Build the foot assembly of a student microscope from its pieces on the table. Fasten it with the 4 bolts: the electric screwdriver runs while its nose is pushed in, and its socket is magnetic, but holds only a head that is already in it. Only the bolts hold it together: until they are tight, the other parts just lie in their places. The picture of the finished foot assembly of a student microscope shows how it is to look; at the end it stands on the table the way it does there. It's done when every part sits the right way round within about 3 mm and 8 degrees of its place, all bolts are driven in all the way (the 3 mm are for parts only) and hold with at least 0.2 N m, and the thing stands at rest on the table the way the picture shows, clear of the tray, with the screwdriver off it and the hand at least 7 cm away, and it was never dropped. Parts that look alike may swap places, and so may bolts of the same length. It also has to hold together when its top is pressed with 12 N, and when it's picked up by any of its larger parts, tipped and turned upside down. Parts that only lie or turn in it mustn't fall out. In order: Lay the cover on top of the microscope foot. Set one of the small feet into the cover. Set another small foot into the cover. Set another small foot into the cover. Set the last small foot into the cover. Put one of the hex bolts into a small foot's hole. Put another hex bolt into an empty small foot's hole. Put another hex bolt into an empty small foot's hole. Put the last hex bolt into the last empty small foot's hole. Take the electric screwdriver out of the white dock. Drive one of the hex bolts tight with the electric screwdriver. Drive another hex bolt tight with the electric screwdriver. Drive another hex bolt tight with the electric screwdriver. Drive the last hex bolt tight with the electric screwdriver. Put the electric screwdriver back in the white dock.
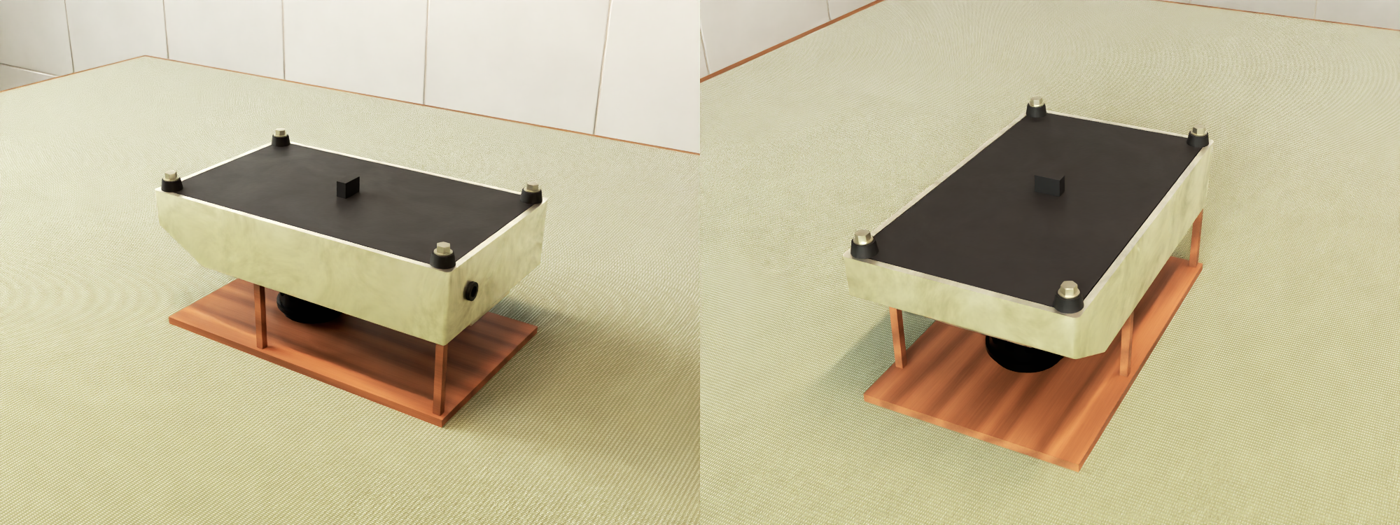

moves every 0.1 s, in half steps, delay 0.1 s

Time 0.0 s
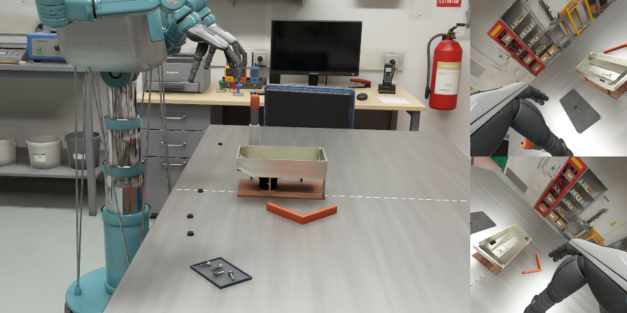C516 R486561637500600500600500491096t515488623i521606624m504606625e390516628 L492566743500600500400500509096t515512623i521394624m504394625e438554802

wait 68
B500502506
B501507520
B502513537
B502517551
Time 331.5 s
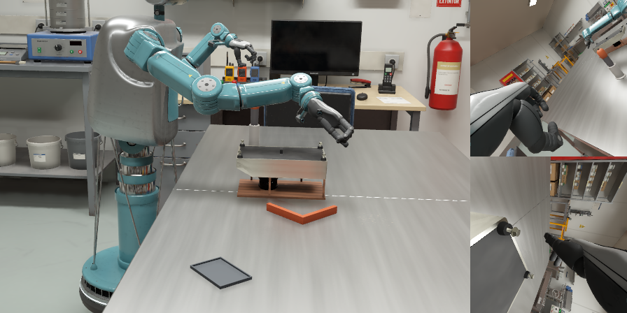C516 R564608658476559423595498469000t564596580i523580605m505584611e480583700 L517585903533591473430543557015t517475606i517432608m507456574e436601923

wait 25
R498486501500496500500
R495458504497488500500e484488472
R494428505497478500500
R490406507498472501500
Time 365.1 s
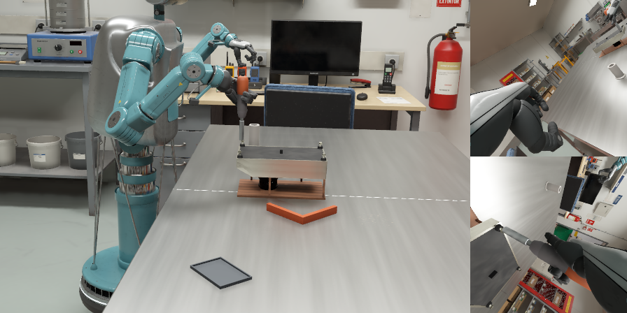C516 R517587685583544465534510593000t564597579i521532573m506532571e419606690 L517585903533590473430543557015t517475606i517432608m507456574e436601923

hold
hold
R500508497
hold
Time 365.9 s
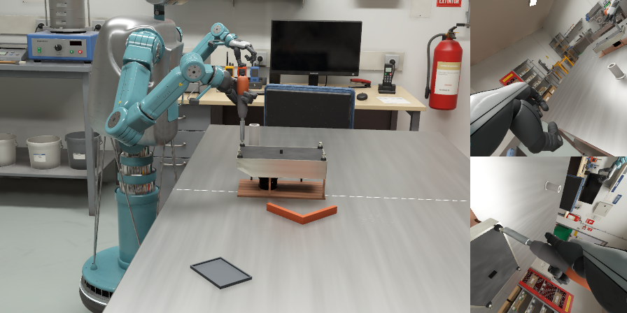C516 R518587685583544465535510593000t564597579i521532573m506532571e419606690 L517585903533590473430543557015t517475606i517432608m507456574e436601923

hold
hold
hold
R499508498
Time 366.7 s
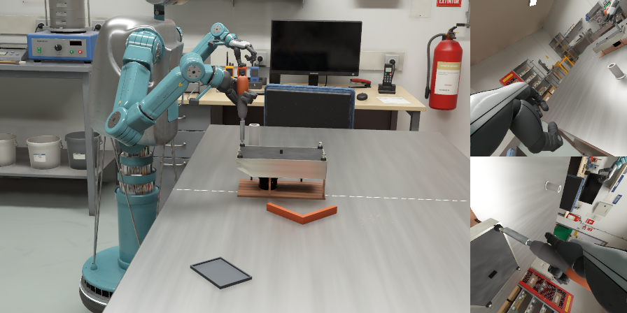C516 R518587685583544465535510593000t564597579i521532573m506532571e419606690 L517585903533590473430543557015t517475606i517432608m507456574e436601923

hold
hold
hold
hold
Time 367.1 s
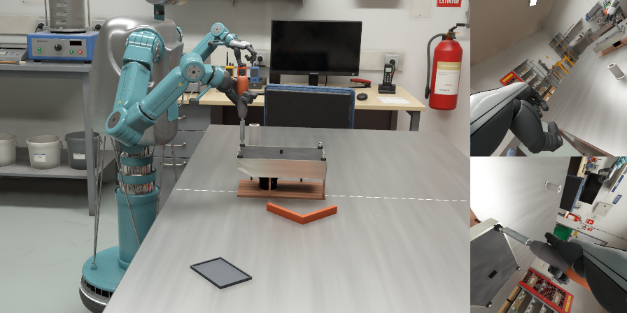C516 R518587685583544465535510593000t564597579i521532573m506532571e419606690 L517585903533590473430543557015t517475606i517432608m507456574e436601923

hold
hold
hold
hold
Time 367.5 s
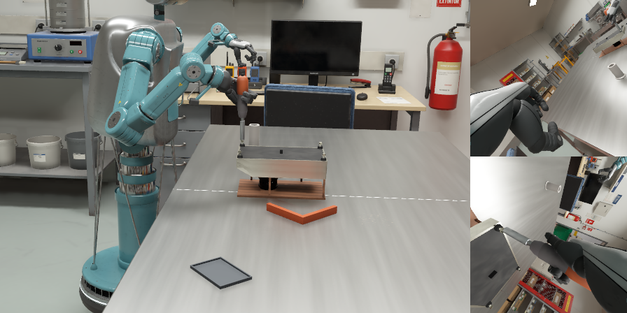C516 R518587685583544465535510593000t564597579i521532573m506532571e419606690 L517585903533590473430543557015t517475606i517432608m507456574e436601923

R499510498
hold
R499508498
hold
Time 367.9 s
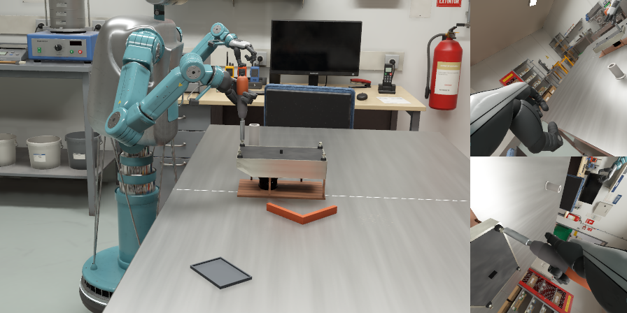C516 R517587685583544465535510593000t564597579i521532573m506532571e419606690 L517585903533590473430543557015t517475606i517432608m507456574e436601923

hold
hold
hold
R500508497
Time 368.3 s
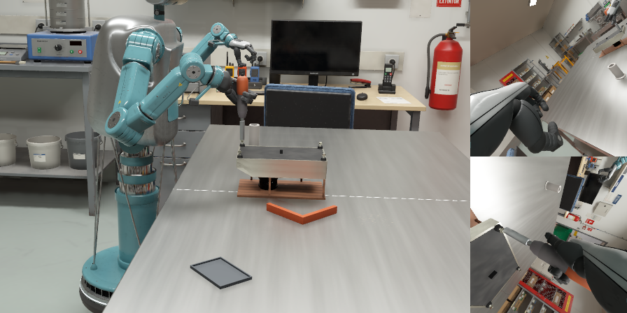C516 R517587685583544465535510593000t564597579i521532573m506532571e419606690 L517585903533590473430543557015t517475606i517432608m507456574e436601923

hold
R502506499
R503504500
R504502499
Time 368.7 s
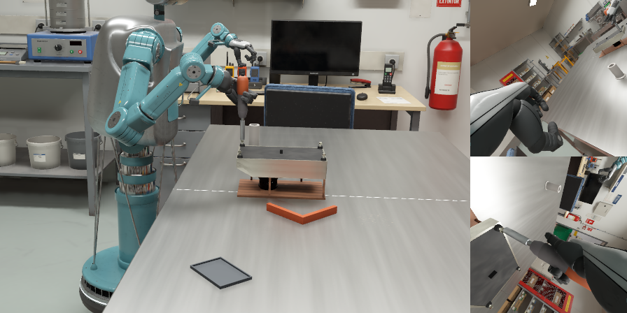C516 R518587685583544465535510593000t564597579i521532573m506532571e419606690 L517585903533590473430543557015t517475606i517432608m507456574e436601923

hold
R500504500
R498502501i501500492
R498502501
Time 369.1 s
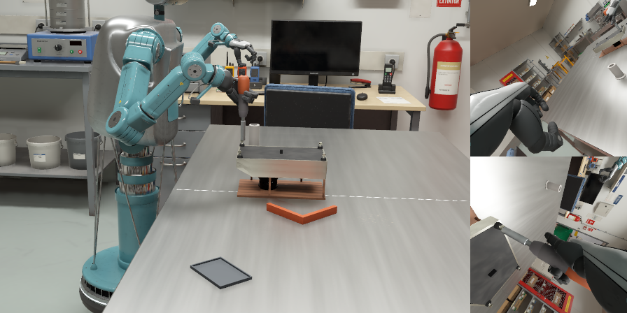C516 R518586685583544464534511593000t564597580i521532573m506532571e420606689 L517585903533590473430543557015t517475606i517432608m507456574e436601923

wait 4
R500502500
hold
Re484488492
hold
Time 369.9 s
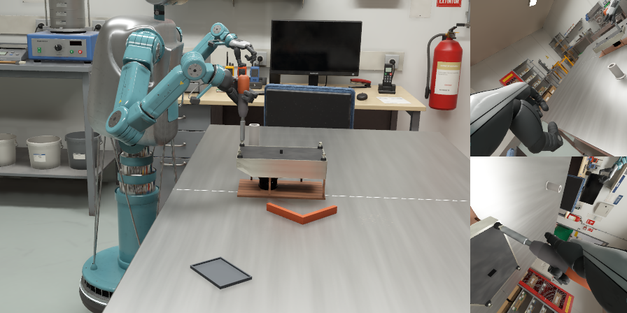C516 R518586685583544465534511593000t564597579i521532573m506532571e420605689 L517585903533591473430543557015t517475606i517432608m507456574e436600923

R498500501
hold
R500500500
hold
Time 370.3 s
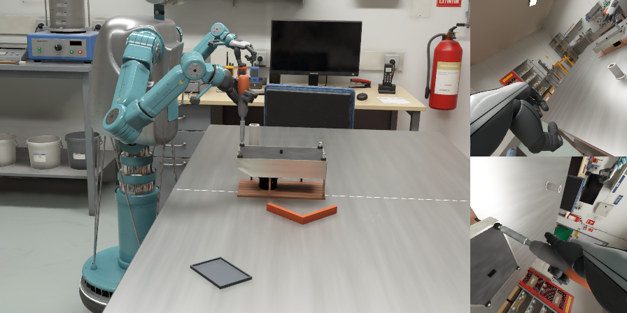C516 R518586685583544465534511593000t564597579i521532573m506532571e418604688 L517585903533591473430543557015t517475606i517432608m507456574e436600923

hold
Ri500500492
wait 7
R499500498
R496500498
hold
R500500500
hold
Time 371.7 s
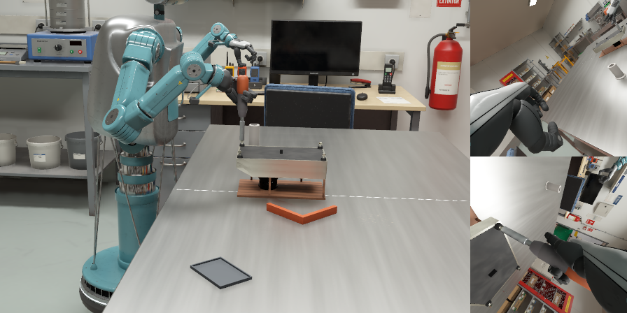C516 R518586685583544465534511593000t564597579i521532573m506532571e418604688 L517585903533591473430543557015t517475606i517432608m507456574e436600923

R501502502
hold
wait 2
Rm500504489
hold
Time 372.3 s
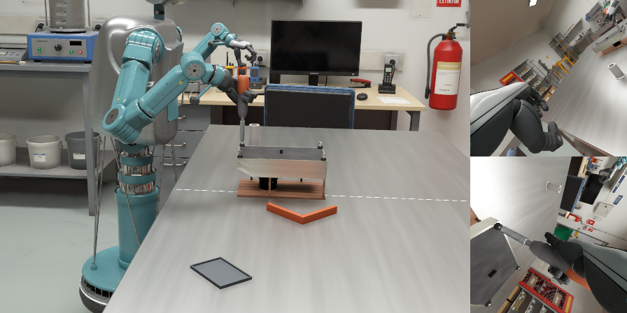C516 R518586685583544465534511593000t564597579i521532573m506532571e418604688 L517585903533591473430543557015t517475606i517432608m507456574e436600923

hold
R500504500
R500506500
hold
hold
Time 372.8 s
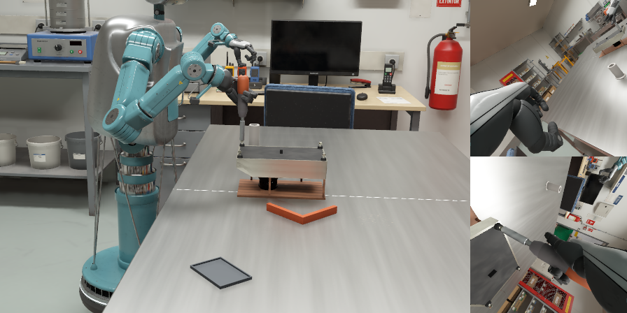C516 R518586685583544465534511593000t564597579i521531573m506532571e418604688 L517585903533590473430543557015t517475606i517432608m507456574e436600923

R500506500
hold
R500506500
hold
R500508500
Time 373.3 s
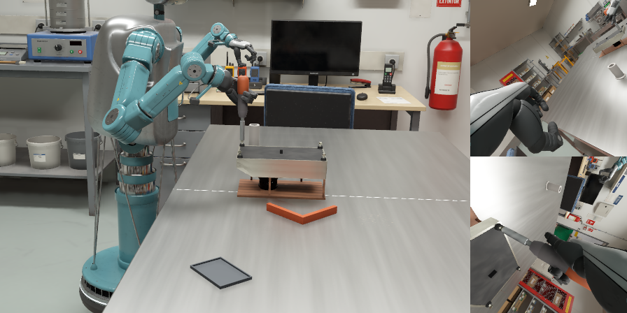C516 R518586685583544465534511593000t564597579i521531573m506532571e418604688 L517585903533590473430543557015t517475606i517432608m507456574e436600923

hold
hold
R500504500
hold
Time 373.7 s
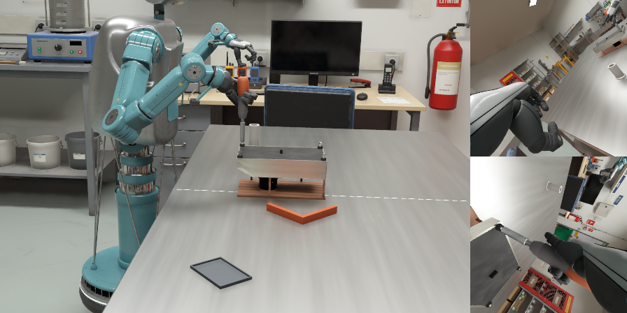C516 R518587685583544464534511593000t564597579i521531573m506532571e417604689 L517585903533590473430543557015t517475606i517432608m507456574e436600923

R500506500
hold
R500506500
R500506500
hold
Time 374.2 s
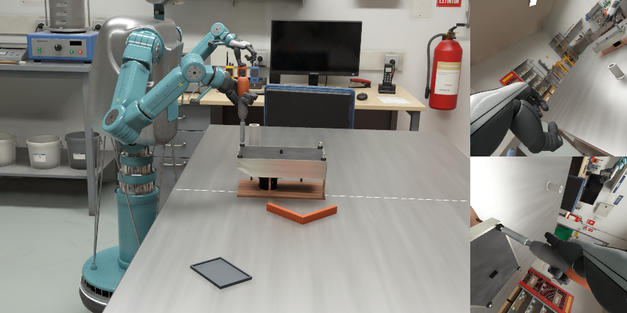C516 R518587685583544464534511593000t564597579i521531573m506532571e417604689 L517585903533590473430543557015t517475606i517432608m507456574e436600923

R500508500
hold
hold
hold
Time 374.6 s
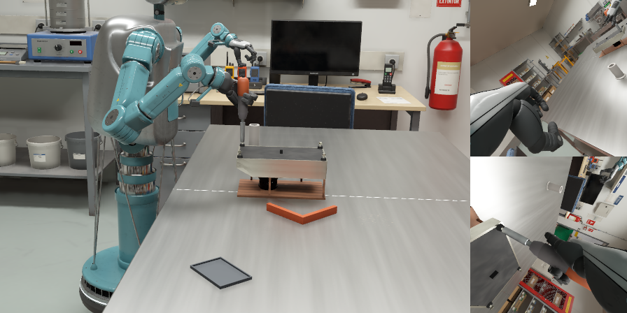C516 R518588685583544465534511593000t564597579i521531573m506532571e417605689 L517585903533590473430543557015t517475606i517432608m507456574e436600923

hold
hold
R500506500
hold
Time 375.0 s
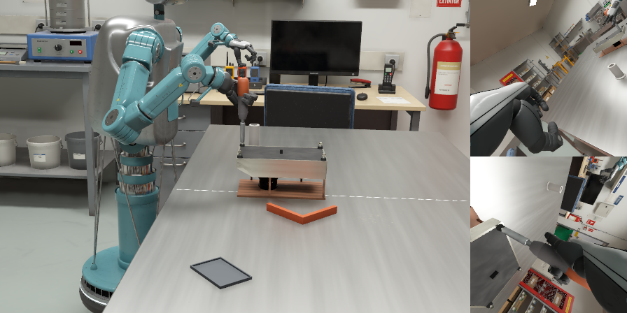C516 R518588685583544465534511593000t564597579i521531573m506532571e417605689 L517585903533590473430543557015t517475606i517432608m507456574e436600923

R500508500
hold
hold
hold
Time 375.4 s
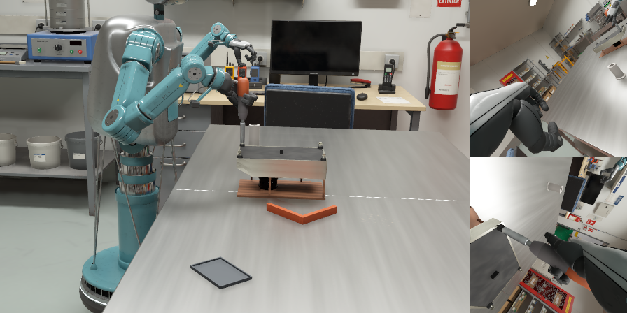C516 R518588685583544465534511593000t564597579i521531573m506532571e417605689 L517585903533590473430543557015t517475606i517432608m507456574e436600923

hold
hold
hold
hold
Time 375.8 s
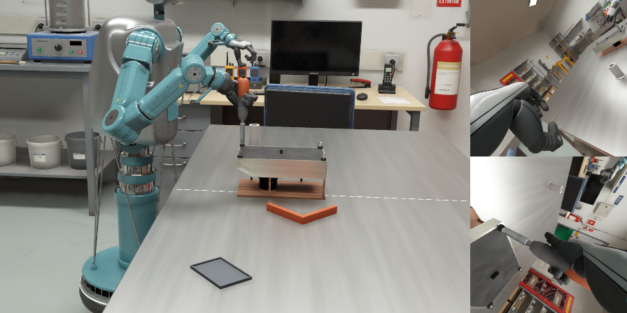C516 R518588685583544465534511593000t564597579i521531573m506532571e417605689 L517585903533590473430543557015t517475606i517432608m507456574e436600923

hold
hold
R499506498
hold
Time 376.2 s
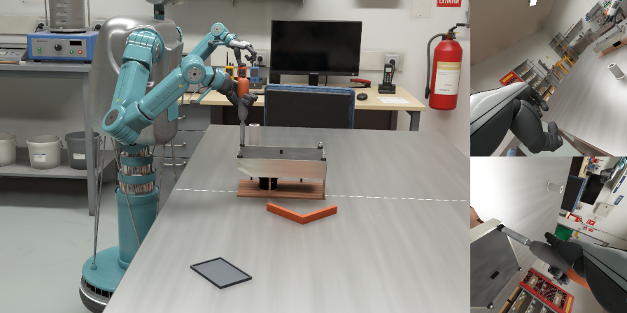C516 R518588685583544465534511593000t564597579i521531573m506532571e417605689 L517585903533590473430543557015t517475606i517432608m507456574e436600923

R500508500
hold
R500506500
hold
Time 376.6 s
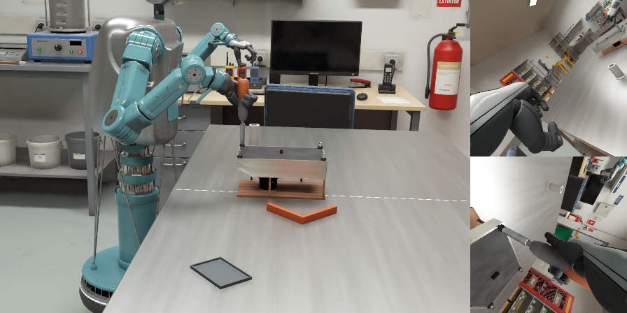C516 R518589685583544465534511593000t564597579i521531573m506532571e417605689 L517585903533590473430543557015t517475606i517432608m507456574e436600923

R500506500
hold
R500508500
hold
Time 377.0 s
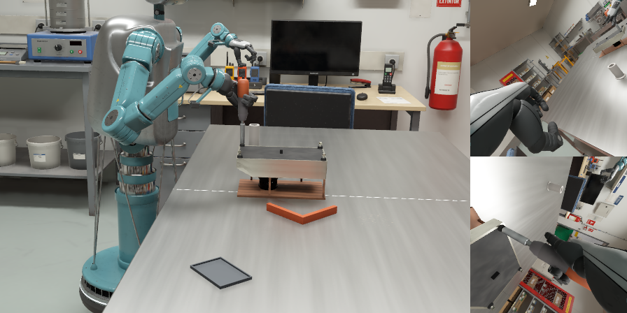C516 R518589685583544465534511593000t564597579i521531573m506532571e417605689 L517585903533590473430543557015t517475606i517432608m507456574e436600923

hold
hold
hold
R500506500
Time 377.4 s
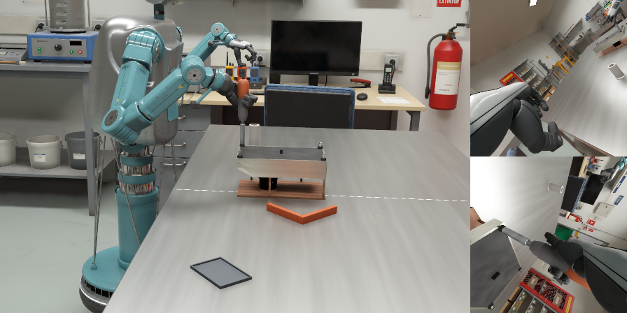C516 R518589685583544465534511593000t564597579i521531573m506532571e417605689 L517585903533590473430543557015t517475606i517432608m507456574e436600923

R499508498
hold
hold
R500506500
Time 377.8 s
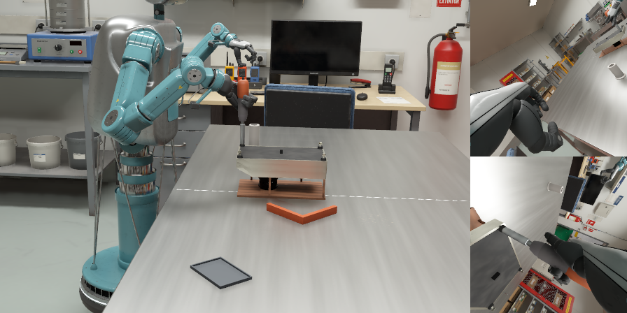C516 R518589685583544465534511593000t564597579i521531573m506532571e417605690 L517585903533590473430543557015t517475606i517432608m507456574e436600923

hold
hold
hold
hold
hold
hold
hold
hold
R500508500
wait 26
R500506500
R500496500
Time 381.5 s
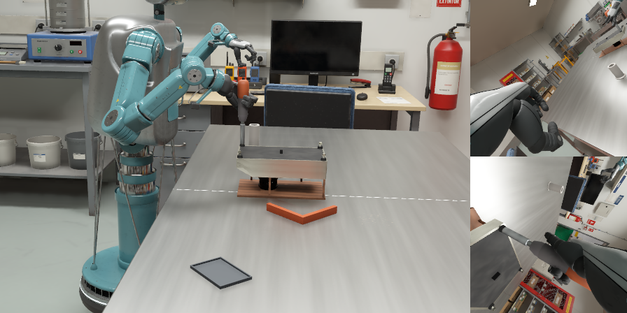C516 R518589685582544464534511593000t564597579i521531573m506532571e417605690 L517585903533590473430543557015t517475606i517432608m507456574e436600923

R500482503
R498468501
R499450498
R497448472m499504489
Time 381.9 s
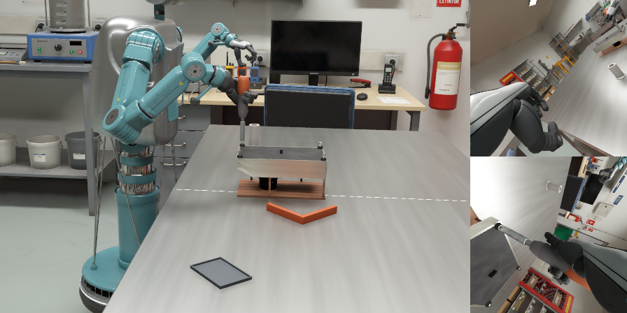C516 R518585685583544464534511593000t565596579i521531573m506532571e418604688 L517585903533591473430542557015t517475606i517432608m507456574e436600923

R495456438
R495472411502500499500
R494484399
R494492396500500497500
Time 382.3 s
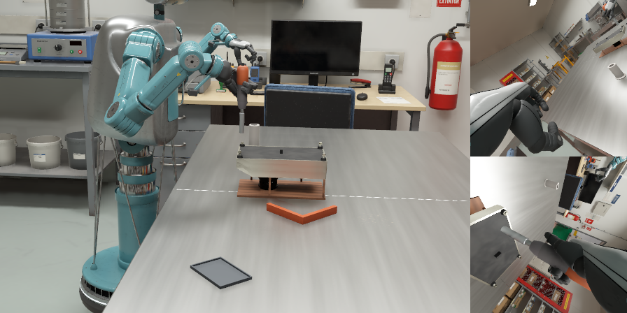C516 R517577671583543465534510593000t565596579i521531573m506532571e420598683 L517585903533590473430543557015t517475606i517432608m507456574e436600923

R495496398
R496512422
R498532454
R499532483
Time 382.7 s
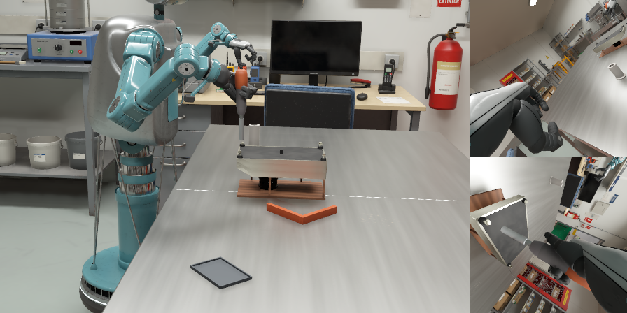C516 R516579653584542465534510594000t565596579i521531572m506531571e423593680 L517585903533590473430543557015t517475606i517432608m507456574e436600923

hold
hold
R500498500
hold
hold
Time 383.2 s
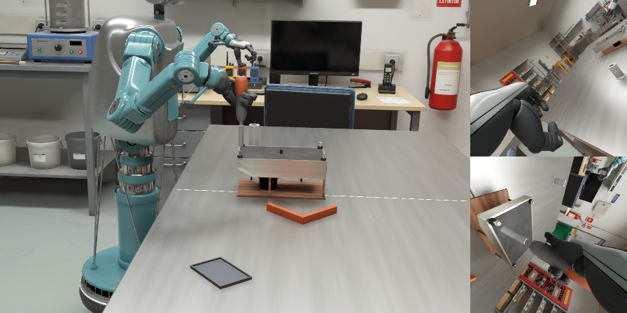C516 R516582652584542465534510593000t565596579i521531572m506531571e423594680 L517585903533591473430543557015t517475606i517432608m507456574e436600923

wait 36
R498502504
R496508505500500503500
R496514505
R498516501500500503500
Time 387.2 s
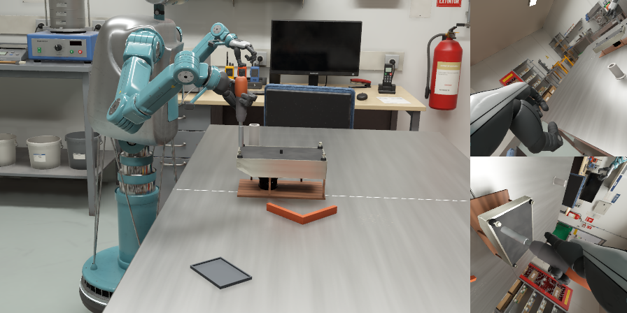C516 R516583652583542465534511593000t565596579i521531572m506531571e422595681 L517585903533591473430542557015t517475606i517432608m507456574e436600923

R500518500
R500518500
R498516501
R500516500
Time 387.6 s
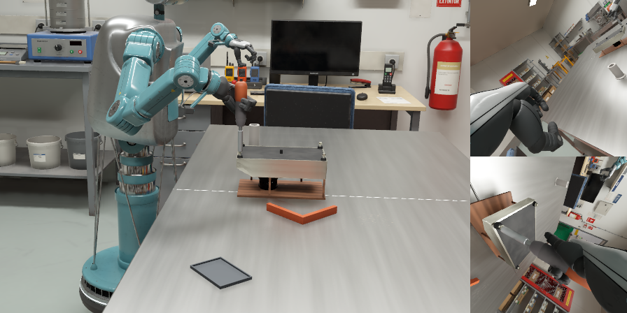C516 R516586652583543465534511593000t565596579i521531572m506531570e422596682 L517585903533591473430543557015t517475606i517432608m507456574e436600923

R502512499
hold
hold
hold
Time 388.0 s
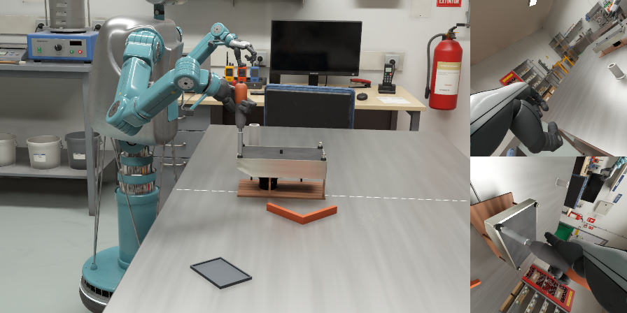C516 R516587652583543465534511593000t564597579i521531572m505531570e422597682 L517585903533591473430543557015t517475606i517432608m507456574e436600923

R500508500
hold
hold
hold
R500508500
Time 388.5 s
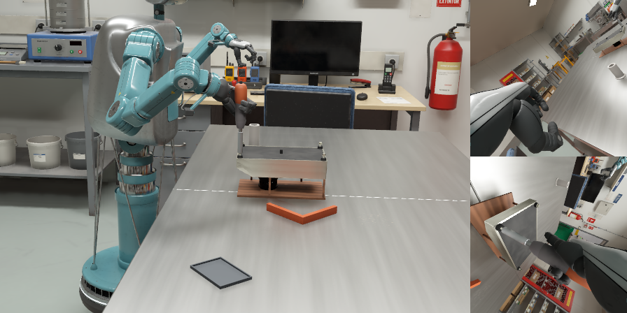C516 R516587652583543465534511593000t564597579i521531572m505531570e422597682 L517585903533590473430543557015t517475606i517432608m507456574e436600923

hold
R500508500
hold
R500508497
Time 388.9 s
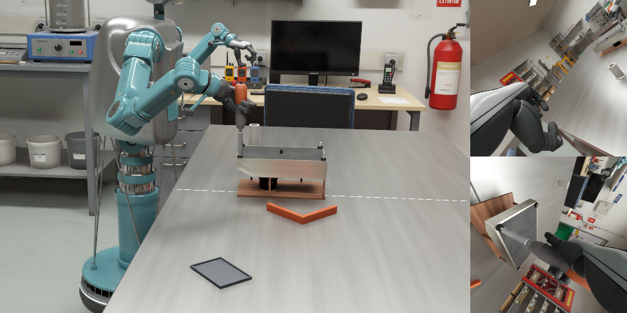C516 R516588652583543465534511593000t564597579i521531572m505531570e422597682 L517585903533590473430543557015t517475606i517432608m507456574e436600923

hold
R502508499
R502508499
hold
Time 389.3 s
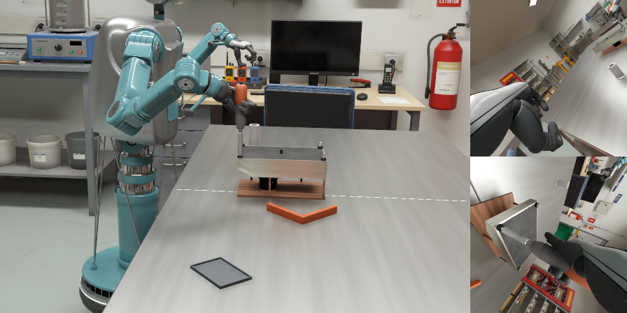C516 R516588652583543465534511593000t564597579i521531572m505531570e422597682 L517585903533590473430543557015t517475606i517432608m507456574e436600923

R500508497
hold
R502508499
R502508499
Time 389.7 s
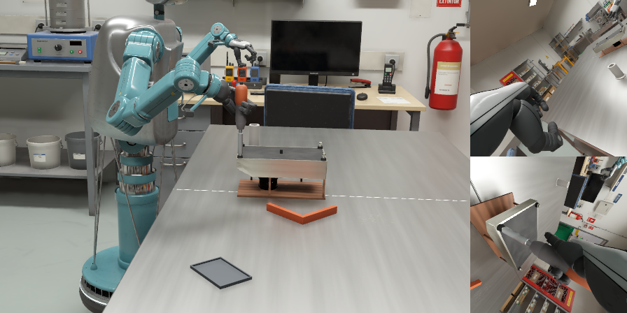C516 R516588652583544465534511593000t564597579i521531572m505531570e422597682 L517585903533590473430543557015t517475606i517432608m507456574e436600923

hold
hold
R500510500
hold
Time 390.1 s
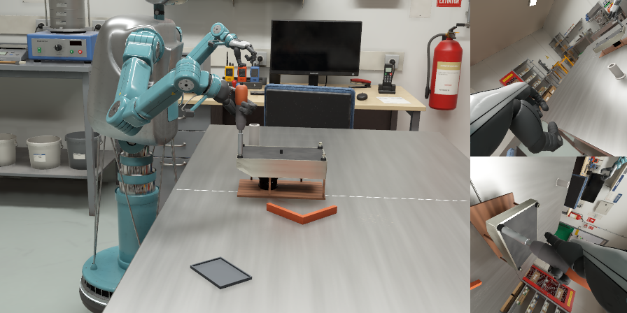C516 R516588652583544465534511593000t564597579i521531572m505531570e422597682 L517585903533590473430543557015t517475606i517432608m507456574e436600923

hold
hold
R500508497
hold
